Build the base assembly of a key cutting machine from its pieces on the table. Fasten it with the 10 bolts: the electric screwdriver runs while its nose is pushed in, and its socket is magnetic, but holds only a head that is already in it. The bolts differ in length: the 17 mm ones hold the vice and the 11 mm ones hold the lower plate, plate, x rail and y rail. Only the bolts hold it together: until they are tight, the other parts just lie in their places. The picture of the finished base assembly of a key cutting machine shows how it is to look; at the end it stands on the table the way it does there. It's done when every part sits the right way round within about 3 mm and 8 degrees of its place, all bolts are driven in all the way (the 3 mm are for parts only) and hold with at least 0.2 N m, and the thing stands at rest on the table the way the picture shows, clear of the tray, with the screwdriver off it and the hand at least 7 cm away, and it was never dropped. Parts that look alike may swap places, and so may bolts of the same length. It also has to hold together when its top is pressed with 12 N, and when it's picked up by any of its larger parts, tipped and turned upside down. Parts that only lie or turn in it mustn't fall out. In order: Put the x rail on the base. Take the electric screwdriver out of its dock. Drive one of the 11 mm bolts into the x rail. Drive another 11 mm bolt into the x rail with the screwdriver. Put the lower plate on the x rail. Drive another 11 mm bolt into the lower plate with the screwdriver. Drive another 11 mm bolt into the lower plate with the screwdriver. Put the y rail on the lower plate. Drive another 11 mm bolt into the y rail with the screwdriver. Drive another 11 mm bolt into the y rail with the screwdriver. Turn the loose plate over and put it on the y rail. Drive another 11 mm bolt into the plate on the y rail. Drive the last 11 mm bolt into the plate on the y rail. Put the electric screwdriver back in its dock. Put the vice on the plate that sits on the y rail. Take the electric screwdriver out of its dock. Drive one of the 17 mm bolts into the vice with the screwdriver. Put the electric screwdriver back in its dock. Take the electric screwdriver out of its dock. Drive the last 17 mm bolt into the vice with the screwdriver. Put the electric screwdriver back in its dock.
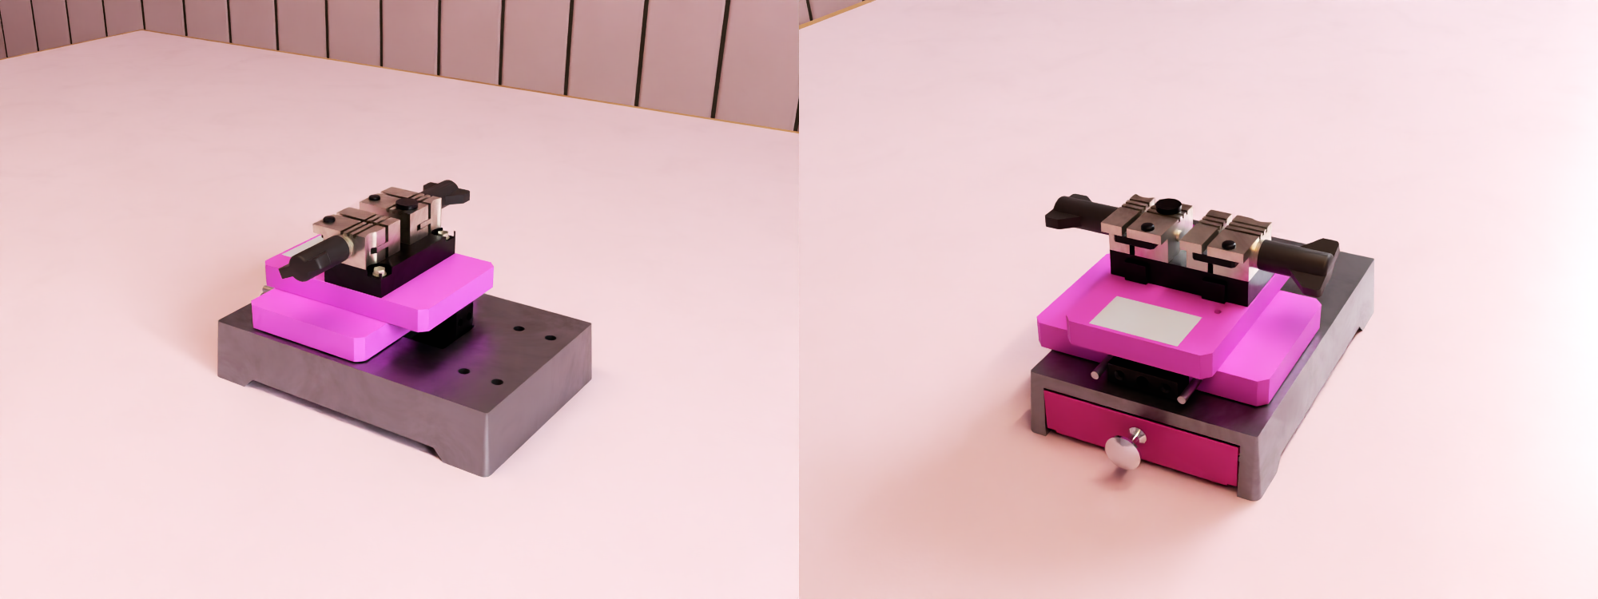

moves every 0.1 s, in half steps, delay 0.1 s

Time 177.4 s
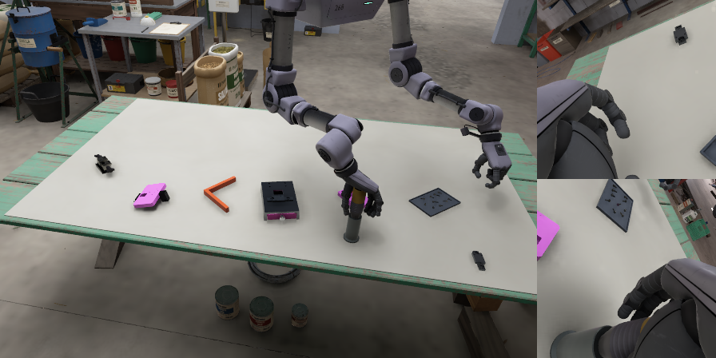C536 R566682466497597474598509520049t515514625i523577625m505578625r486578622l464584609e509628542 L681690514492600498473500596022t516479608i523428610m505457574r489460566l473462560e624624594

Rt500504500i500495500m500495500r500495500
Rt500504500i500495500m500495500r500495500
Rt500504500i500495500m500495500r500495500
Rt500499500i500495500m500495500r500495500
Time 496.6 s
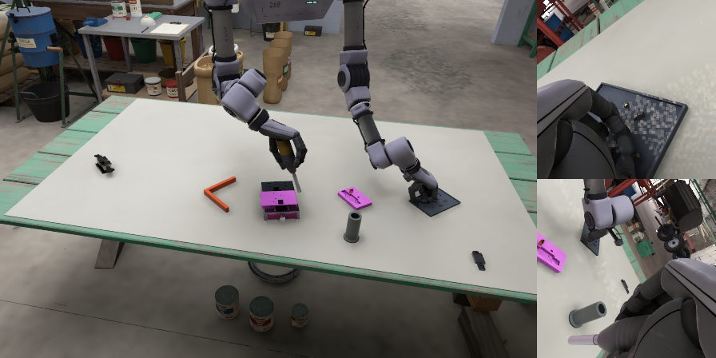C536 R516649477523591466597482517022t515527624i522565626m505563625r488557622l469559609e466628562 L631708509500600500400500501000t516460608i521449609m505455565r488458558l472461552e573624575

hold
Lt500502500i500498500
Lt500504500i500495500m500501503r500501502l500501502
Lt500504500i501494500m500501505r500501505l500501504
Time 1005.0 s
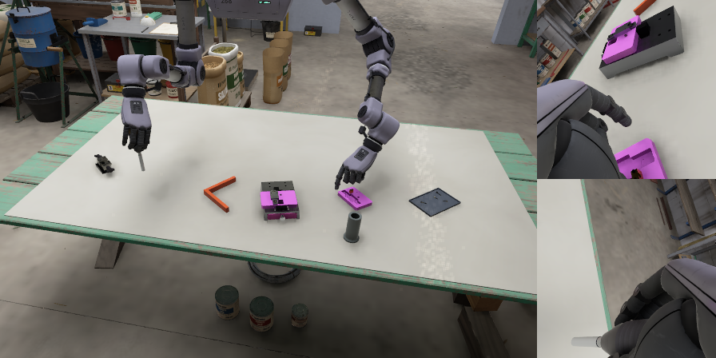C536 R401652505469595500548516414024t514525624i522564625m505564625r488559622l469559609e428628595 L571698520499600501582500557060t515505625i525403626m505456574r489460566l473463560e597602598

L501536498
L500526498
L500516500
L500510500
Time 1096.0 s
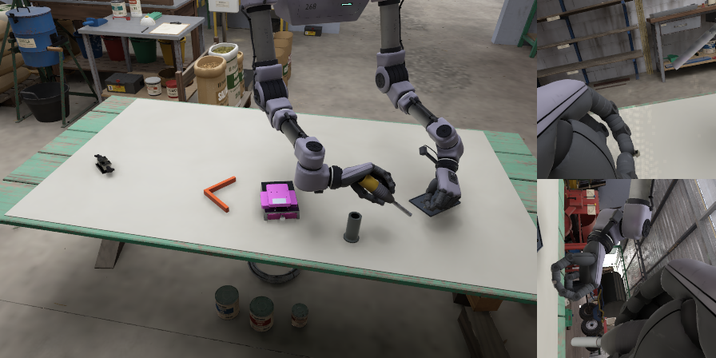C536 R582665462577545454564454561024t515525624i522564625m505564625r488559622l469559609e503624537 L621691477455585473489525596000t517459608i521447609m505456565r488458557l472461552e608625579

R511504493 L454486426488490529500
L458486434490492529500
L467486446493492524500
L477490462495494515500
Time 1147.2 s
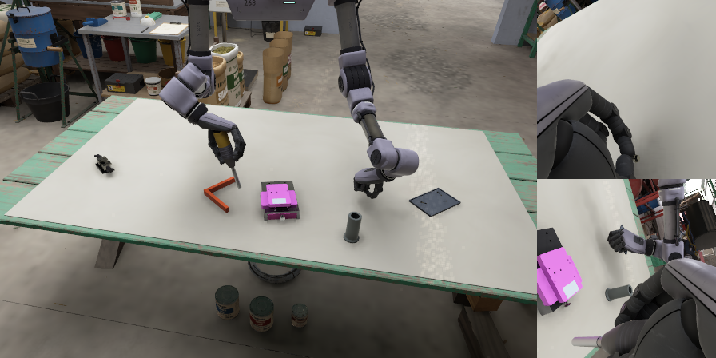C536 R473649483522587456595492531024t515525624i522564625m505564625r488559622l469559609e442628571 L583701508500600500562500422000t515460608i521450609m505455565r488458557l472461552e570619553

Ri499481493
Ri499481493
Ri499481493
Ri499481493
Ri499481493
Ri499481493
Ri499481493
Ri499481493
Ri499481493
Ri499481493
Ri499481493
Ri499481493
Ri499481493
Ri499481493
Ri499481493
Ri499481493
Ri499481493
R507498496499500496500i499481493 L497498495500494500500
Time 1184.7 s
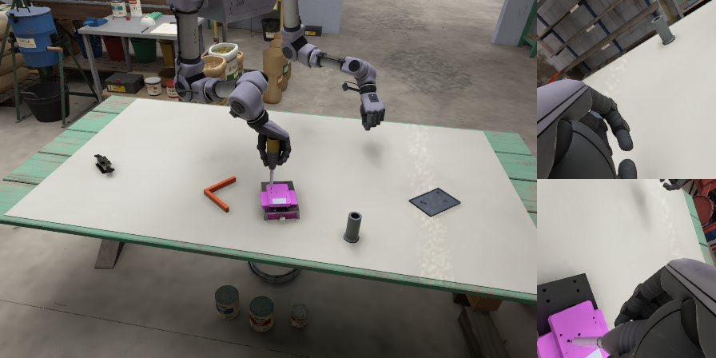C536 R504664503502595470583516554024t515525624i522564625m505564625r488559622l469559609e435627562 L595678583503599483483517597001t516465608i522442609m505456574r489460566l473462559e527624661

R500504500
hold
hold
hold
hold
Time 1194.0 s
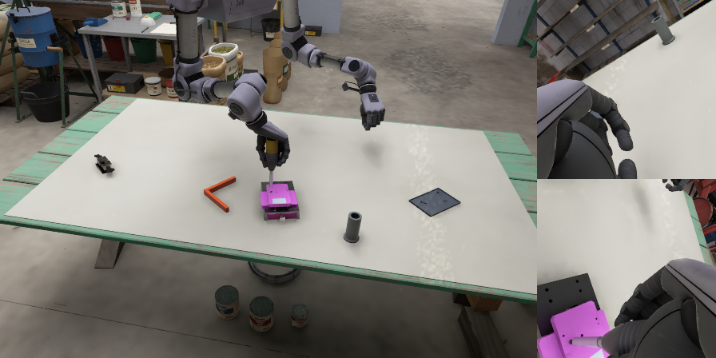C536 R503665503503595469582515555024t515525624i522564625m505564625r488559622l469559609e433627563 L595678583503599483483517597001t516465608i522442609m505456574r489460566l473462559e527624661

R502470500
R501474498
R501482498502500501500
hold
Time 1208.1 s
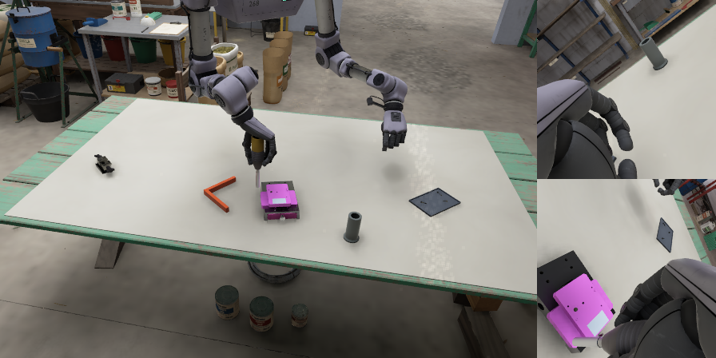C536 R492659495492595471595515526024t514525624i522564625m505564625r488559622l469559609e445627570 L604678542497599483514517598001t516465608i522442609m505456574r489460566l473462559e561624639

Rm499485493 B527519426
Rm499485493 B525518431
Rm499485493 B522516440
Rm499485493 B519514448
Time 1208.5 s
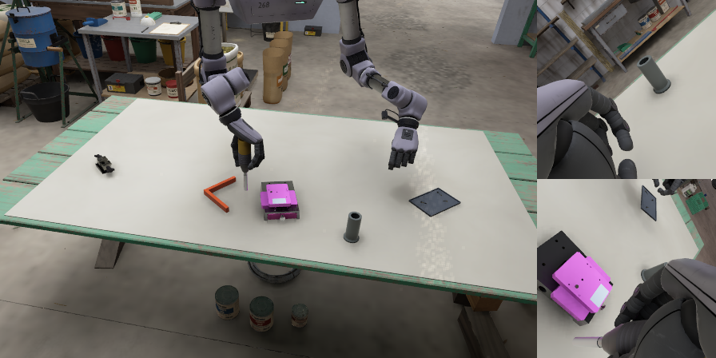C536 R482659491486595473599515504024t514525624i522564625m505564625r488559622l469559609e453627575 L603678512494599484535517592001t516465608i522442609m505456574r489460566l473462559e581624617

Rm499485493 B515511459
Rm499485493 B510508470
Rm499485493 B505505483
Rm499485493 B502503492
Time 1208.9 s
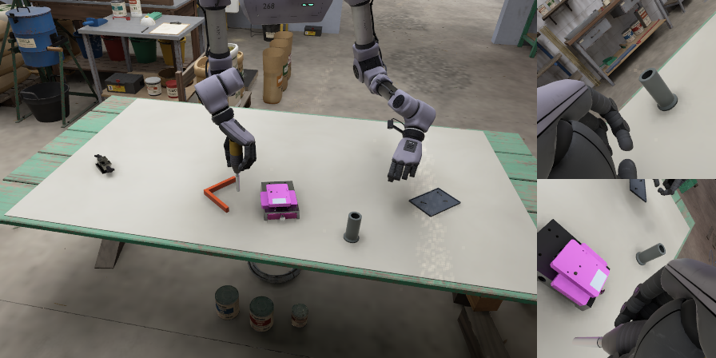C536 R477659490483595475599516493024t514525624i522564625m505564625r488559622l469559609e459627577 L599678497492599485546517587001t516465608i522442609m505456574r489460566l473462559e591624601

Rm499485493 B501504491
Rm499485493 B502509480
Rm499485493 B504515465
Rm499485493 B506520453
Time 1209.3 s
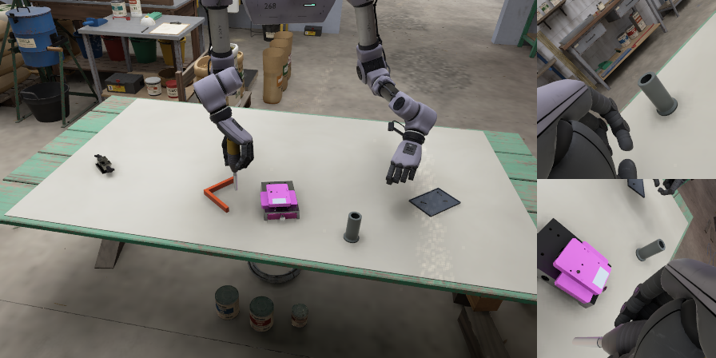C536 R475659491482595476598516488024t514525624i522564625m505564625r488559622l469559609e461627579 L598678493491599486550517585001t516465608i522442609m505456574r489460566l473462559e594624598

Rm499485493 B507523444
Rm499485493 B508527436
Rm499485493 B509529430
Rm499485493 B510532425
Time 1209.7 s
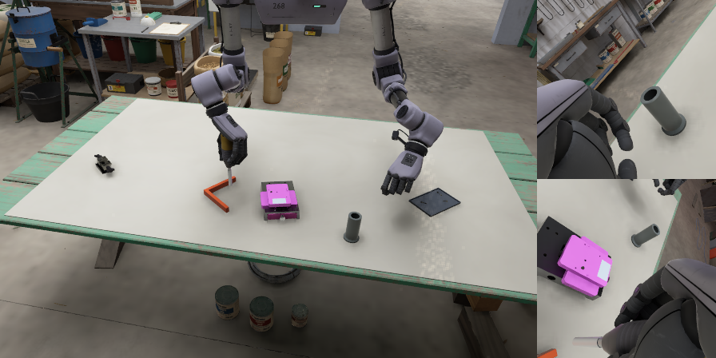C536 R470659498478595480594516471024t514525624i522564625m505564625r488559622l469559609e471627586 L591678478489599487564517575001t516465608i522442609m505456574r489460566l473462559e605624583

Rm499485493 B509532425
Rm499485493 B509532423
Rm499485493 B509530427
Rm499485493 B509528432
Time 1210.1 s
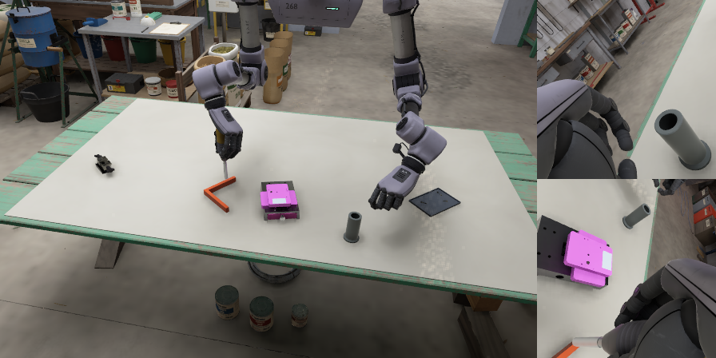C536 R466659508474595485586515451024t514525624i522564625m505564625r488559622l469559609e486627593 L579678461486599490579517559001t516465608i522442609m505456574r489460566l473462559e616624560

Rm499485493 B508525439
R500498500500500502500 B506522448
B505517459
B503512471
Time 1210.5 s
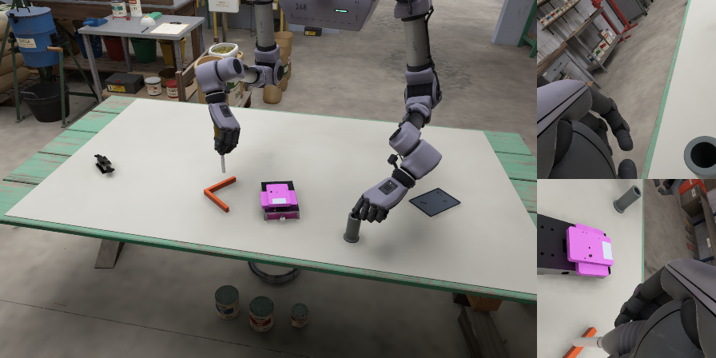C536 R464659515472595490576516437024t514525624i522564625m505564625r488559622l469559609e500627596 L567678450485599493588517544001t516465608i522442609m505456574r489460566l473462559e621624540

B502507484
hold
hold
hold
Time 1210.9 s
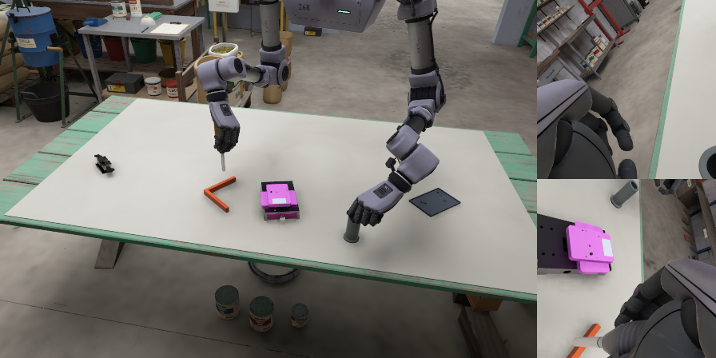C536 R464659517471595491573516433024t514525624i522564625m505564625r488559622l469559609e504627596 L564678447484599493590517540001t516465608i522442609m505456574r489460566l473462559e622624533

hold
hold
hold
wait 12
R501496494498496499500i499481492 L505502505500504500500
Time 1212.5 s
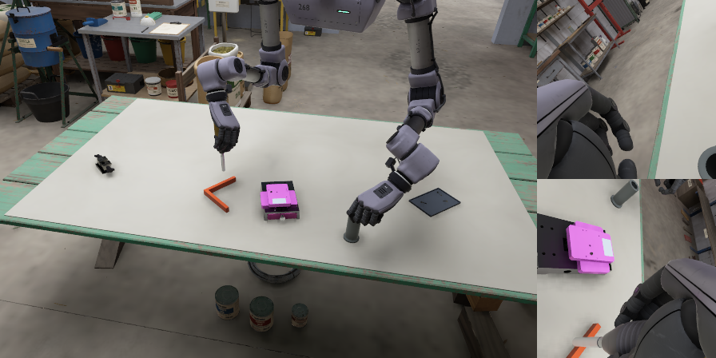C536 R464659517471595491573516434024t514525624i522564625m505564625r488559622l469559609e504627596 L564678448484599493590517541001t516465608i522442609m505456574r489460566l473462559e622624533

R502492483495488497500 L512504509500508498500
R504486466490478494500 L529506520497516497500
R508480447484466491500 L544508529497526497500
R511476434477456489500 L557508540497534497500
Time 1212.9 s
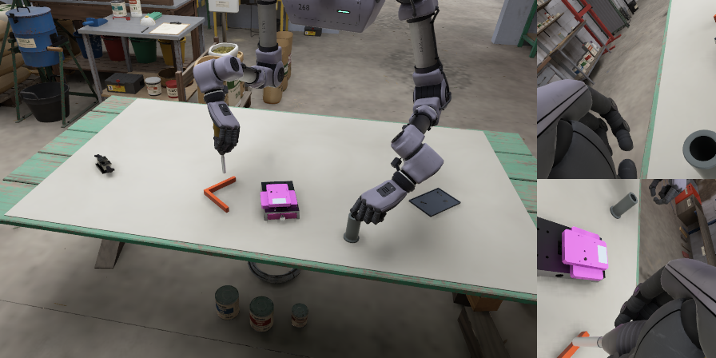C536 R465657511475595483581510442024t515525624i522564625m505564625r488559622l469559609e501628594 L569679451485599493593516532001t516465608i522442609m505456574r489460566l473462559e626622533

R511472424471450490500 L564506547497540495500
R511472424472450492500 L569506550499542494500
R514474427472454494500 L573508551499544494500
R512482446477466497500 L573512549499544494500
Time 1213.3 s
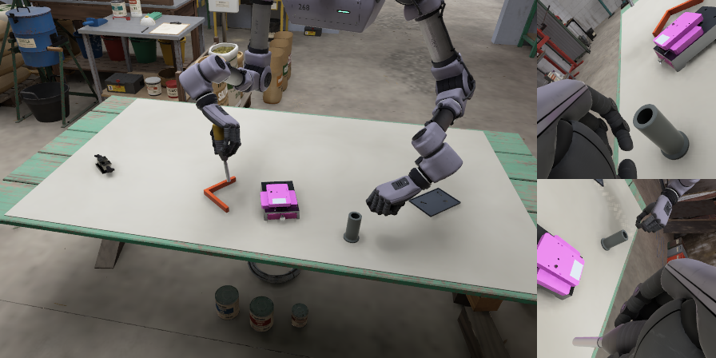C536 R468652495492591458597497474024t515525624i522564625m505564625r488559622l469559609e489628585 L583681461488599495599512503001t516465608i522442609m505456574r489460566l473462559e642614532

R507486468484478500500i499481493 L572520553499544494500
R503492485492490500500i499481493 L569526552499542496500
Ri499481493 L569528550499542496500
L571526549501542496500
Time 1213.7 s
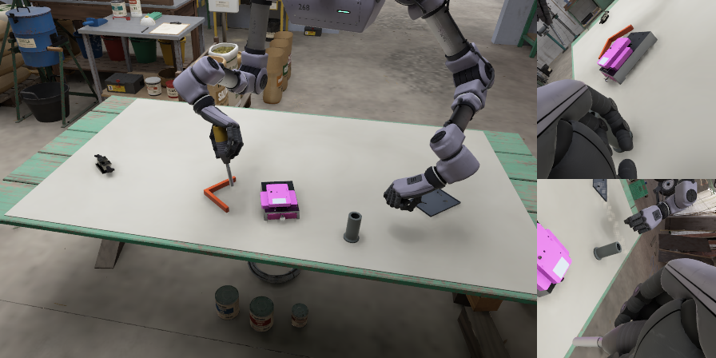C536 R470649488499586449599494489024t515525624i522564625m505564625r488559622l469559609e485627578 L598685472490599496595508471001t516465608i522442609m505456574r489460566l473462559e653605531

R500498500500500500500 L573520551501542494500
L573516551499544494500
L573516549499544496500
R498498500 L571518551501544496500
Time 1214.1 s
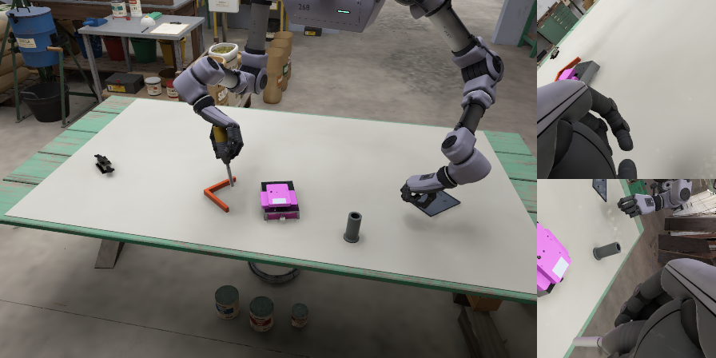C536 R470649488500586449599494489024t515525624i522564625m505564625r488559622l469559609e485627578 L614690483493600498581505442001t516465608i522442609m505456574r489460566l473462559e658601531

L569520552501544496500
L570520554501544496500
Ri499481493 L571518551501544494500
Ri499481493 L571514551501544494500
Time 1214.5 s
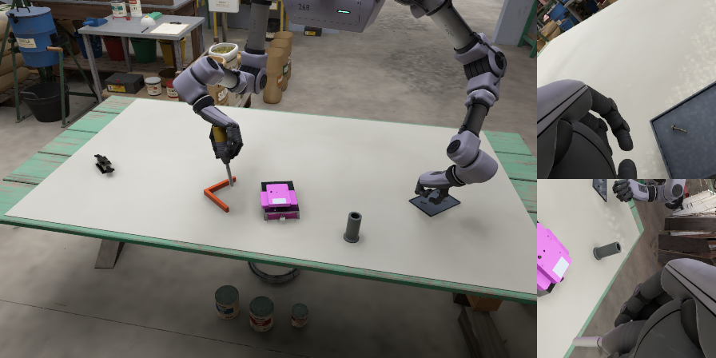C536 R470649488500586449599494489024t515525624i522564625m505564625r488559622l469559609e485627578 L630694495495600500558503419001t516465608i522442609m505456574r489460566l473462559e660598534

Ri499481493 L567512552503544495500
Ri499481493 L561512550503540495500
Ri499481493 L553514543501536496500
Ri499481493 L540512530501526498500
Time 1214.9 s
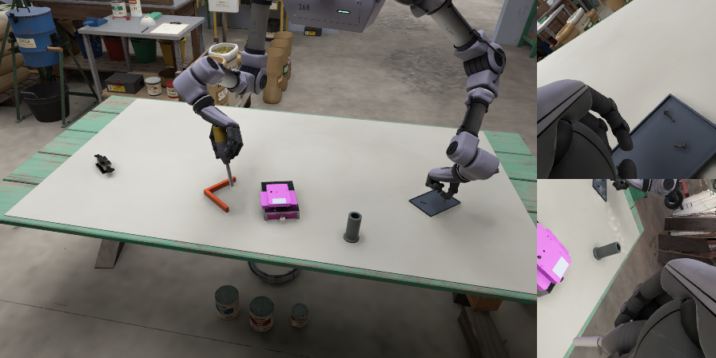C536 R470649488500586449599494489024t515525624i522564625m505564625r488559622l469559609e485627578 L644697506498600502530503405001t516465608i522442609m505456574r489460566l473462559e662597538

Ri499481493 L527508520501516498500
Ri499481493 L514504509500510498500
Ri499481493 L505500503
Ri499481493 L500500500500500500500
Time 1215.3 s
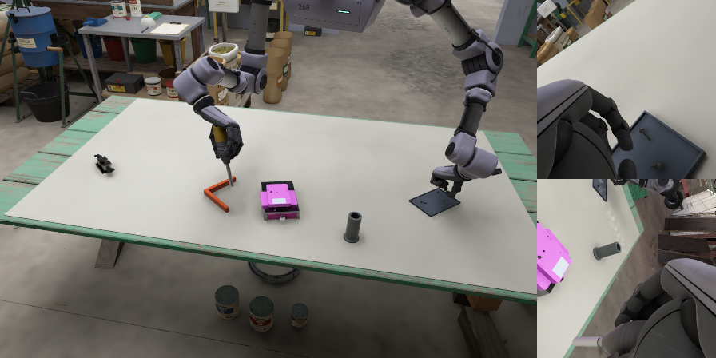C536 R470649488500586449599494489024t515525624i522564625m505564625r488559622l469559609e485627578 L649698510499600503519503402001t516465608i522442609m505456574r489460566l473462559e661597541

Ri499481493
Ri499481493
Ri499481493
Ri499481493
Ri499481493
Ri499481493
Ri499481493
Ri499481493
Ri499481493
Ri499481493
Ri499481493
Ri499481493
Ri499481493
Ri499481493
Ri499481493
Ri499481493
Ri499481493
Ri499481493
Ri499481493
Ri499481493
Ri499481493
Ri499481493
Ri499481493
Ri499481493
Ri499481493
Ri499481493
Ri499481493
Ri499481493
Ri499481493
Ri499481493 L500502500
Ri499481493 L502508500
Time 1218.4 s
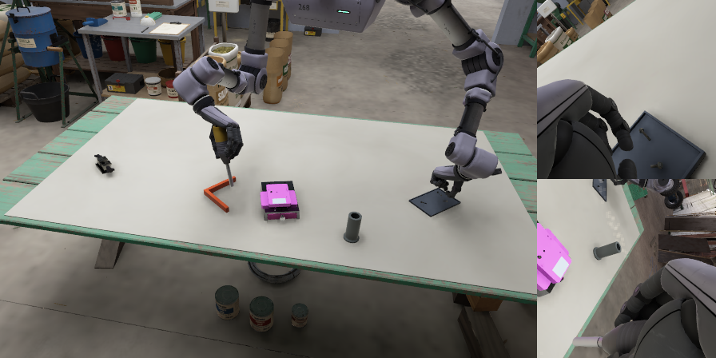C536 R470649488500586449599494489024t515525624i522564625m505564625r488559622l469559609e485627578 L649698510499600503519503402001t516465608i522442609m505456574r489460566l473462559e661597541

Ri499481493 L504518501
Ri499481493 L504526501
Ri499481493 L504530501502498500500
Ri499481493 L506532499
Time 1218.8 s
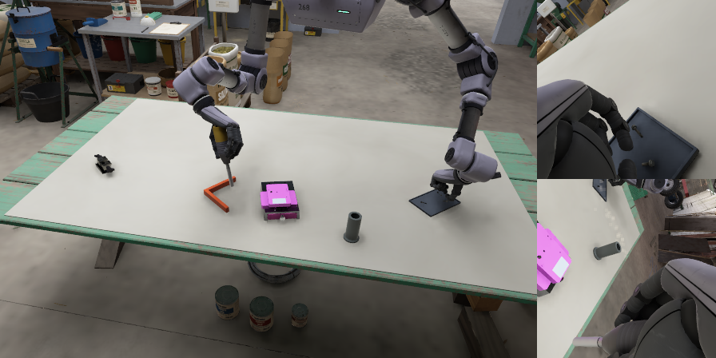C536 R470649488500586449599494489024t515525624i522564625m505564625r488559622l469559609e485627578 L650702510499600503519503402001t516465608i522442609m505456574r489460566l473462559e659600542

Ri499481493 L504528499
Ri499481493m499484493 L502522501
Ri499481493 L500514502
Ri499481493 L500508500
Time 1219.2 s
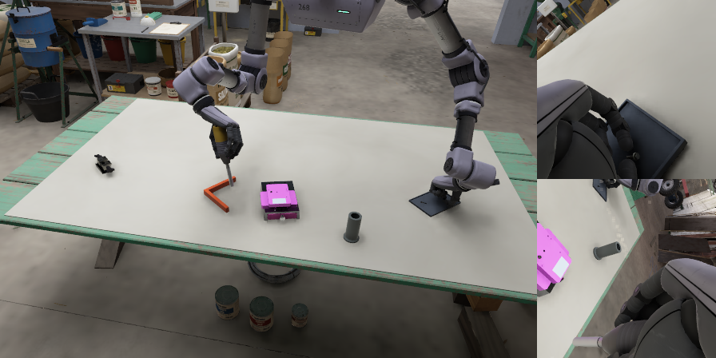C536 R470649488500586449599494489024t515525624i522564625m505564626r488559622l469559609e485627578 L651708510499600504520504402001t516465608i522442609m505456574r489460566l473462559e653606541

Ri499481493 L500506498
R500498500i499481493
Ri499481493
Ri499481493 Lt499502501
Ri499481493
Ri499481493
Ri499481493 Lt500502501
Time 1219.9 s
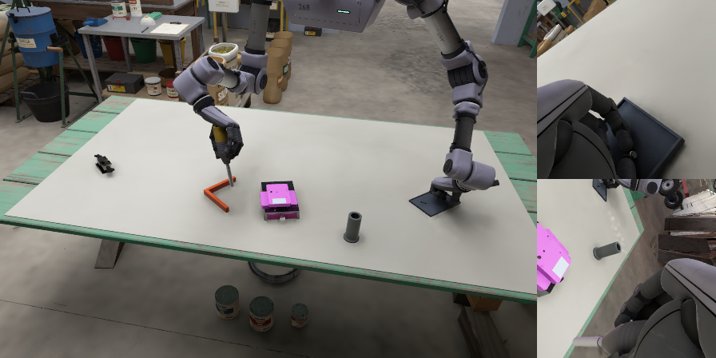C536 R470649488500586449599494489024t515525624i522564625m505564626r488559622l469559609e485627578 L651709510500600504520504402000t516464608i522442609m505456574r489460566l473462559e652606541

Ri499481493
Ri499481493 Li500501500
Ri499481493 Lt500500501
Ri499481493 Lt500498500i500503499m500500498r500500499l500500499
Ri499481493 Lt501496499i500504498m500500497r500500497l500500497
Ri499481493 Lm500500497
Ri499481493 Lt500497499m500500497r500500497
Ri499481493 Li500501500m500500497r500500497l500500498
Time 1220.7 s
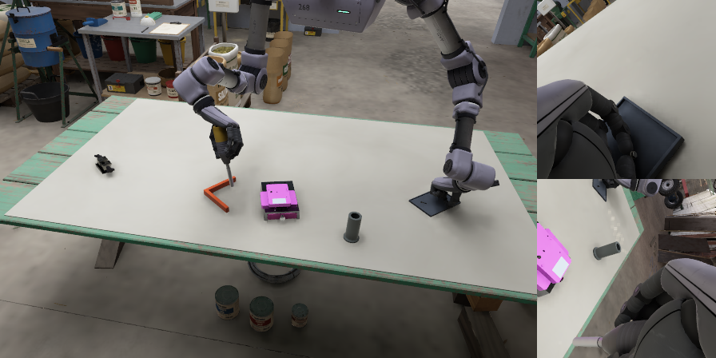C536 R470649488500586449599494489024t515525624i522564625m505564626r488559622l469559609e485627578 L651709510500600504520504402000t516462607i522446608m505456571r489460563l473462557e652606541

Ri499481493 Lt500498500i500501500m500500497l500500498
Ri499481493 Lt500502502i500498502m500500504r500500504l500500504
Ri499481493 Lt500498502i500501502
Ri499481493 Lt500497501i500503501m500500505l500500504
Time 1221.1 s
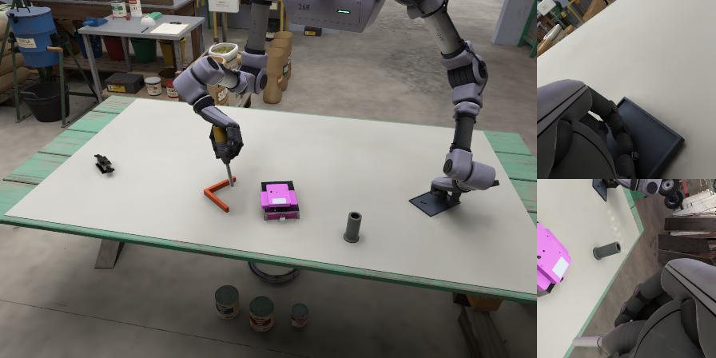C536 R470649488500586449599494489024t515525624i522564625m505564626r488559622l469559609e485627578 L651709510500600504520504402000t516461607i522446609m505456571r489460563l473463557e652606541

Ri499481493 Lt500496501
Ri499481493 Lt500500499i500501500
Ri499481493 Lt501498499i500503498m500500498r500500498l500500498
Ri499481493 Lt501498498m500500497r500500497
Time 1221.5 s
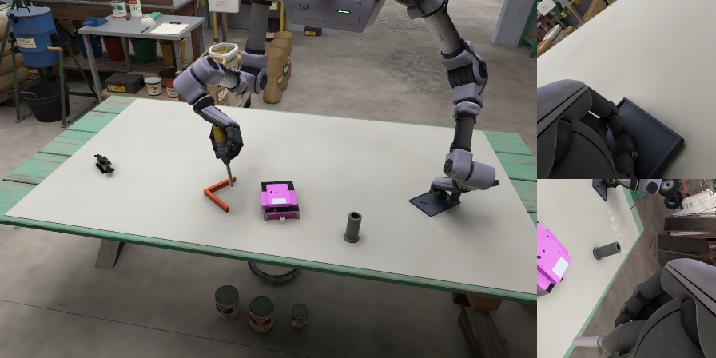C536 R470649488500586449599494489024t515525624i522564625m505564626r488559622l469559609e485627578 L651709510500600504520504402000t515459608i521448610m505456574r489460566l473462560e652606541

Ri499481493 Lt501496499i500503498m500500497l500500497
Rt503538484i499481493 Lt501497499m500500497r500500497
Ri499481493 Lm500500497r500500497l500500498
Ri499481493 Lm500500497l500500498
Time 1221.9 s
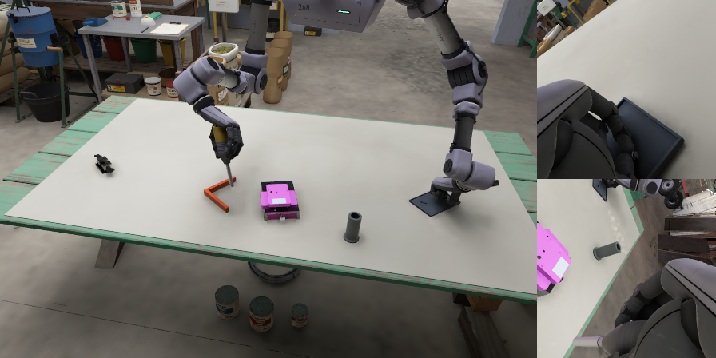C536 R470649488500586449599494489024t514525624i522564625m505564626r488559622l469559609e485627578 L651709510500600504520504402000t515459607i521448609m505456570r489460562l473462557e652606541

Rt504538484i499481493 Lm500500497r500500497l500500498
Ri499481493 L500500500m500500497l500500498
Ri499481493 L500496500m500500497r500499498l500499498
Ri499481493 L500486500m500499498
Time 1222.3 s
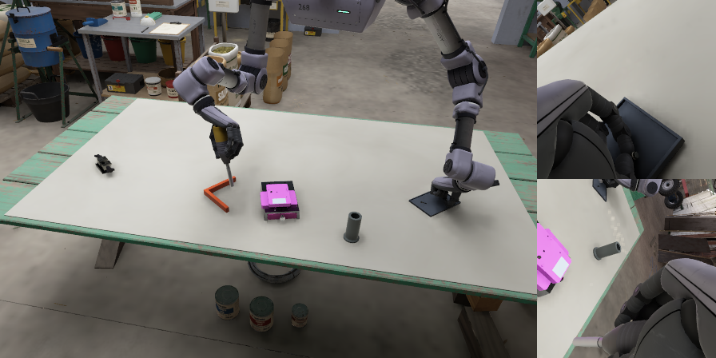C536 R470649488500586449599494489024t514525624i522564625m505564626r488559622l469559609e485627578 L651709510500600504520504402000t515459607i521448609m505456566r489460559l473462554e652606541

Ri499481493 L500478500r500499499
Ri499481493 L500470502r500499499l500499499
Ri499481493 L499466502500500502500
Ri499481493 L500472502i500504498
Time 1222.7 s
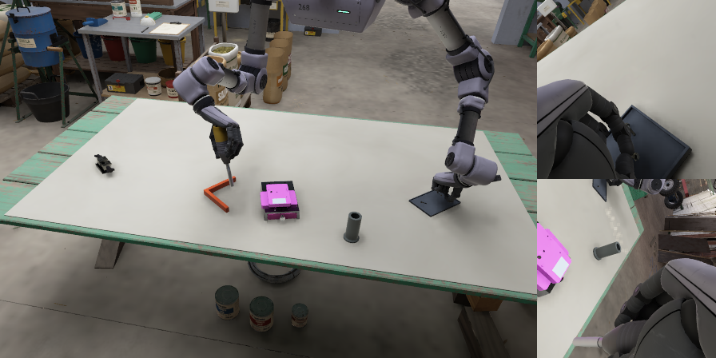C536 R470649488500586449599494489024t514525624i522564625m505564626r488559622l469559609e485627578 L651703510500600504520504402000t515459608i521448609m505455565r488458557l473461553e656602541

Ri499481493m500484492 L500482500
Ri499481493
Ri499481493 Lt501497499
Ri499481493
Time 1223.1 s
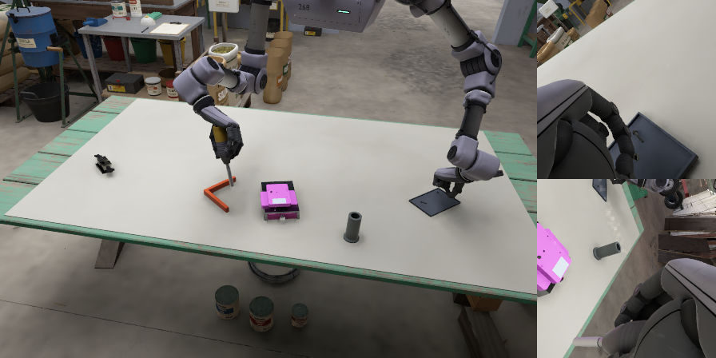C536 R470649488500586449599494489024t514525624i522564625m505564625r488559622l469559609e485627578 L651700510499600504520504402000t515459608i521448609m505455565r488458557l472461552e661598541

Ri499481493
Ri499481493
Ri499481493
Ri499481493
Ri499481493
Ri499481493
Ri499481493
Ri499481493
Ri499481493
Ri499481493
Ri499481493
Ri499481493
Ri499481493
Ri499481493
Ri499481493
Ri499481493
Ri499481493
Ri499481493
Ri499481493
Ri499481493
Ri499481493
Ri499481493
hold
Ri499482493
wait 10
Rt505538484
hold
hold
Rt504538484
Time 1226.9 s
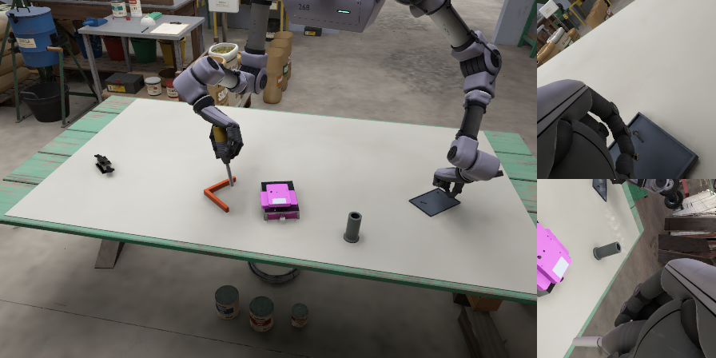C536 R470649488500586449599494489024t515525624i522564625m505564625r488559622l469559609e485627578 L651700510499600504520504402000t515459608i521448609m505455565r488458557l472461552e660598541

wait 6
L497498497500498500500
L492494492500492500500
L481490482500482500500
L469482470499470502500
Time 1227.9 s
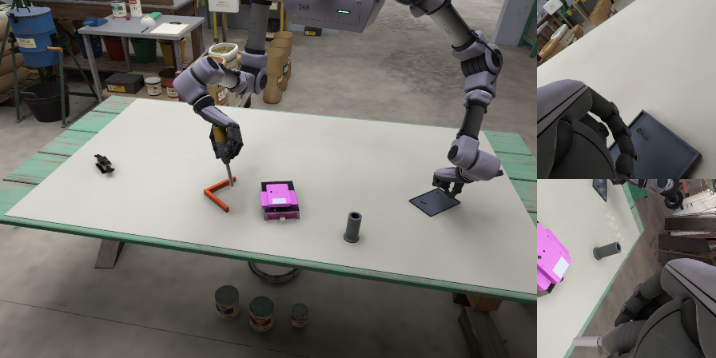C536 R470649488500586449599494489024t515525624i522564625m505564625r488559622l469559609e485627578 L650699509499600504524504403000t515459608i521448609m505455565r488458557l472461552e661598541

L456476459499460502500
L445472449499450504500
L436474443499444504500
L437476441499442504500
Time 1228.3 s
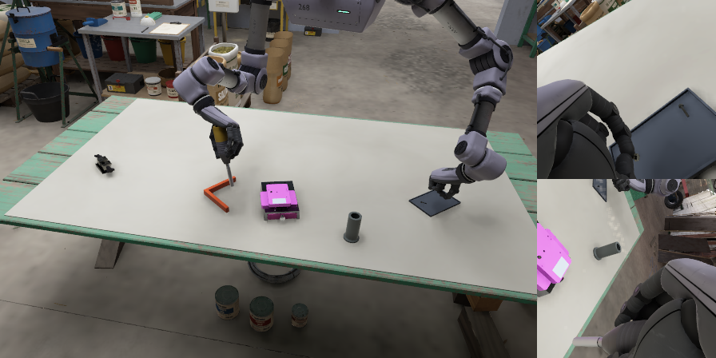C536 R470649488500586449599494489024t515525624i522564625m505564625r488559622l469559609e485627578 L639694500496600502554504416000t515459608i521448609m505455565r488458557l472461552e664594535

Rt503538484 L437478441499440506500
L437478439499438506500
L437478439500440508500
Ri499482493 L432476438500438508500
